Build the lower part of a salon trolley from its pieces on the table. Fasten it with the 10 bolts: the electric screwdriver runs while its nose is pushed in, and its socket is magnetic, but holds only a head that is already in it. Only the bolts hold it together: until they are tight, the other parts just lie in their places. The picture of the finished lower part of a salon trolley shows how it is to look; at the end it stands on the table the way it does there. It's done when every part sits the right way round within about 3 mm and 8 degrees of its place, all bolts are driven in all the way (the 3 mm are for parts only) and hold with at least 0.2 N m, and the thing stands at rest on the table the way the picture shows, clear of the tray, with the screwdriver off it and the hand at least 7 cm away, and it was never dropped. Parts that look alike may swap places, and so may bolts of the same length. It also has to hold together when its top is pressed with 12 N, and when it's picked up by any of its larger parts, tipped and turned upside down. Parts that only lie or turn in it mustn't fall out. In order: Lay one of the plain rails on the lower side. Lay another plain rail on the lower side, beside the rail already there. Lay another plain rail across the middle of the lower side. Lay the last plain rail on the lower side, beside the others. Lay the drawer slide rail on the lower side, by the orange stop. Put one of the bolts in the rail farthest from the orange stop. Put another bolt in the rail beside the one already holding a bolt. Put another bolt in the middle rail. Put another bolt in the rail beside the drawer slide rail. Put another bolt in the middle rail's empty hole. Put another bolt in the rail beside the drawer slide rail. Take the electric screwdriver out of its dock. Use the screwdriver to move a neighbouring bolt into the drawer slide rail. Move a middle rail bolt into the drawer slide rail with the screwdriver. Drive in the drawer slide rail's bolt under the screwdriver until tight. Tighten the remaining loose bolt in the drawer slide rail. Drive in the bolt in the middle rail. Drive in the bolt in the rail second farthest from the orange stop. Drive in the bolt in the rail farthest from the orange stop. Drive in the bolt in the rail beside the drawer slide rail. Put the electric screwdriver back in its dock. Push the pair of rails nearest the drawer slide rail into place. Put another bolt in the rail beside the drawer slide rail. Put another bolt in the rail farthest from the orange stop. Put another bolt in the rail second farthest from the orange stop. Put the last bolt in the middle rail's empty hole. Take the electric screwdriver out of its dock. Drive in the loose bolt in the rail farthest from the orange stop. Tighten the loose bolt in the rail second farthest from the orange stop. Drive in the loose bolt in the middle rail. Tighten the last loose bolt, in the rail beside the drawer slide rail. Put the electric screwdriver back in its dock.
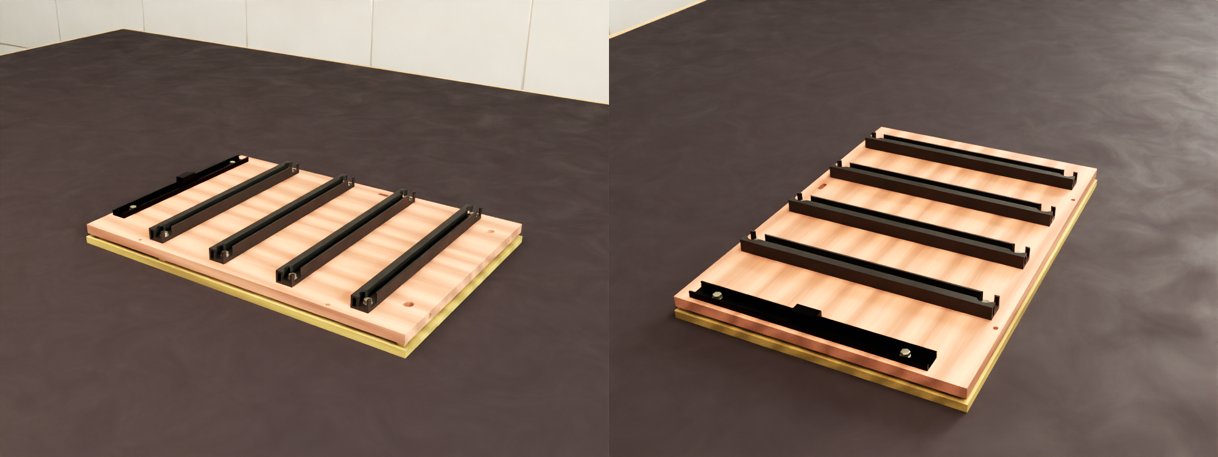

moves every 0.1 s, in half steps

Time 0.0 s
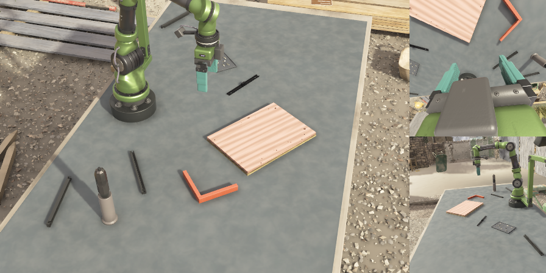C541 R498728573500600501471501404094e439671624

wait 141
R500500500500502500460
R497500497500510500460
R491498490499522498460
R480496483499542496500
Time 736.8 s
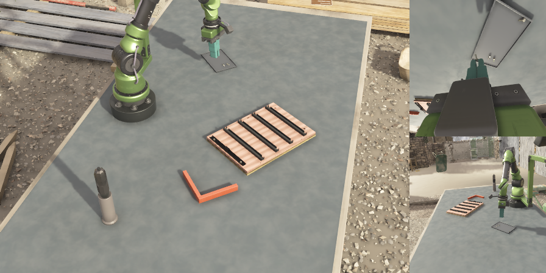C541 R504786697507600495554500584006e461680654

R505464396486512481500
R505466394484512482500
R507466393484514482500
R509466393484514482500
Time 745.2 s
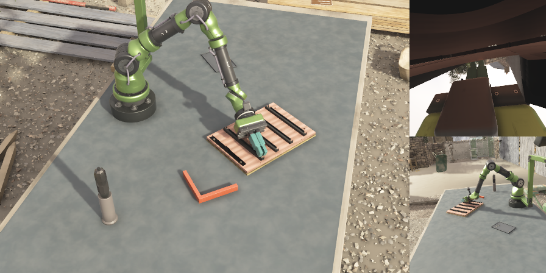C541 R542790558535538415592500538006e491701632

hold
hold
hold
hold
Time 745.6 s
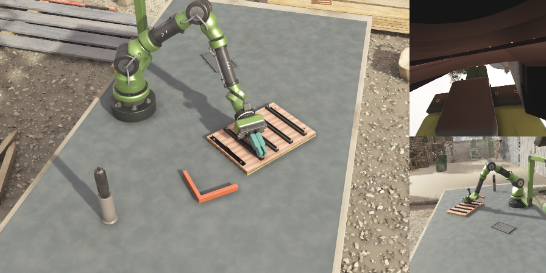C541 R542791558535538415592500538005e491702632

hold
hold
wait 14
R500500500500500500515
R500500500500500500505
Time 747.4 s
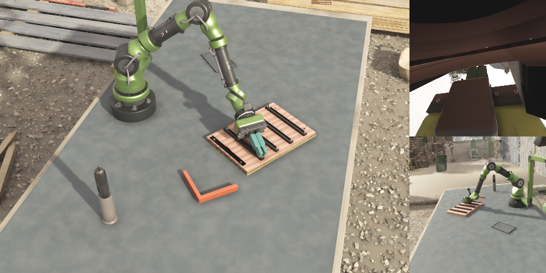C541 R542791558535538415592500538005e491702632

hold
hold
hold
R500496500
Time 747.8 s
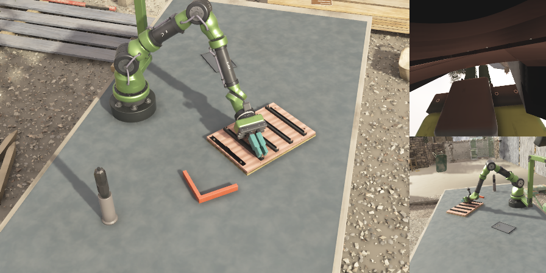C541 R542791558535538415592500538010e491702632

R498492501
R497482503500502500500
R498468507502504499500
R494460521505516503500
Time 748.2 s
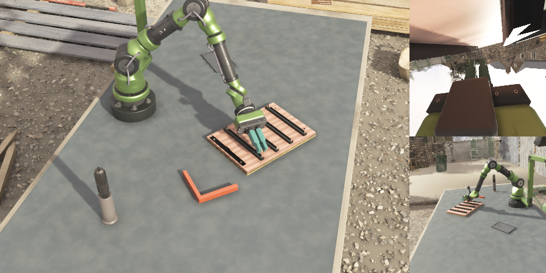C541 R541786559533539414593499536010e489699632

R484464545509530503500
R478474572518546503500
R470484593524560503500
R466488607528566502500
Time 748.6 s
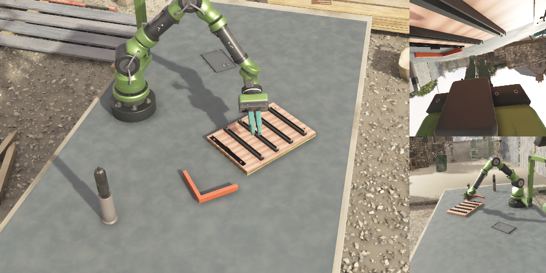C541 R536780575501551414600499500010e484694637

R464492614527568500500
R466492615528570496500
R469496616527570492500
R473498615526570488500
